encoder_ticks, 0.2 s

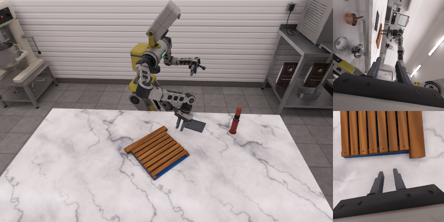R joints 103 69 -123 105 -104 89 152, 367 -437 54, -16 -38 -91, -91 42 -1, 26. L joints -10 33 5 115 122 -81 -166, 309 142 140, 0 -100 1, 0 1 100, 40. Torso joints 343. Base. Camera 585 -1324 987, -25 72 -65, 95 31 -1
3218,2836,643,3244,868,3060,3782,26,1937,2422,2105,3352,3440,1127,154,40,343,0,0,2048

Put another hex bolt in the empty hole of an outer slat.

3184,2687,647,3199,859,3100,3815,26,1937,2422,2106,3351,3441,1127,154,40,343,0,0,2048
